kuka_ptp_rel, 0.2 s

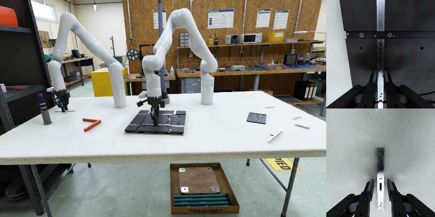R joints -87 39 -10 114 14 27 156, 131 -728 24, 0 0 -100, -100 2 0, 30. L joints 43 49 3 83 -2 48 59, 473 -32 46, 0 0 -100, -99 14 0, 13. Camera 1373 41 430, -94 -3 -33, -2 100 -4

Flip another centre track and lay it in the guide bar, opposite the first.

R: PTP_REL {A1 -0.13, A2 -0.39, A3 -0.18, A4 -0.07, A5 -0.09, A6 0.47, A7 0.08}
L: PTP_REL {A1 -0.01, A2 -0.28, A3 -0.01, A4 -0.08, A5 0.03, A6 0.36, A7 -0.02}
L: GRIP(23.9)
